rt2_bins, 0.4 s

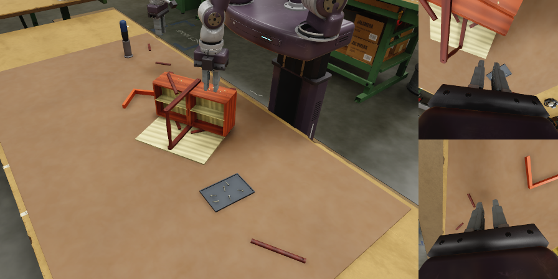R 222 -511 225, 0 1 -100, 87 50 0, 21. L 363 56 263, 0 0 -100, -60 80 0, 20. Base. Camera 906 780 802, -46 -62 -64, -80 60 0

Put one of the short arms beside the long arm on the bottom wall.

0 121 114 111 129 127 25 197 126 198 137 127 127 109 200 128 128 128
